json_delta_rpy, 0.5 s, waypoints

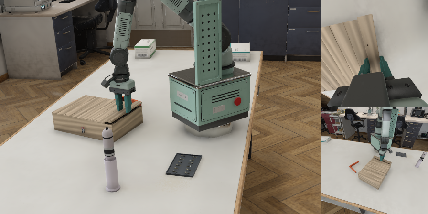R 177 296 104, 0 0 -100, -88 -48 0, 31. Camera -1368 1002 772, 81 -46 -37, -51 -86 -5

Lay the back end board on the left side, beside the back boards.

{"arm": {"position": {"x": -0.5, "y": 1.2, "z": -6.0}, "rotation": {"roll": 0.1, "pitch": -0.3, "yaw": 0.0}, "grip": 0.25}}
